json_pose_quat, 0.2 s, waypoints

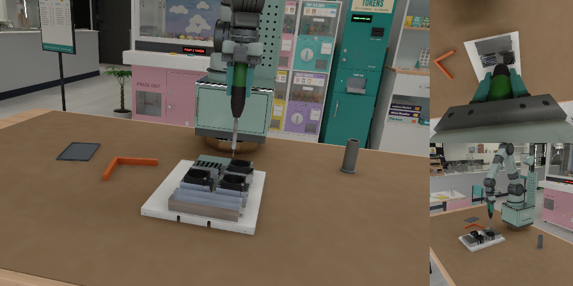R 328 47 263, 0 0 -100, 1 100 0, 37. Camera 1210 152 428, -93 -17 -33, -20 98 7
{"arm": {"position": [0.328, 0.047, 0.263], "rotation": [0.000, 0.004, 1.000, 0.001], "gripper": 0.037}}

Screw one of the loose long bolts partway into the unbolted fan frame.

{"arm": {"position": [0.328, 0.047, 0.258], "gripper": 0.001}}
